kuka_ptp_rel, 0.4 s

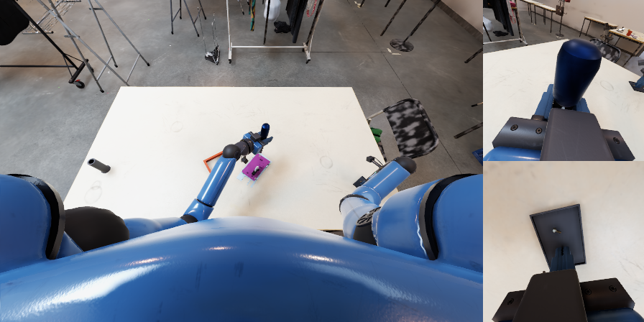R joints 57 27 63 0 -90 88, 365 -644 15, 0 0 -100, -57 82 0, 3. L joints -28 3 100 34 -40 -35, 547 -121 182, 61 -72 -34, -76 -65 0, 35. Torso joints 676. Base. Head 0 63. Camera 93 0 822, 45 0 -89, 0 -100 0

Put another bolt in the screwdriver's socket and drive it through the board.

R: PTP_REL {A1 -0.01, A2 -0.57, A3 2.41, A4 0.34, A5 -1.87, A6 -0.23}
R: GRIP(3.3)
L: PTP_REL {A1 0.06, A2 -0.12, A3 0.17, A4 0.09, A5 -0.03, A6 -0.07}
L: GRIP(0.6)
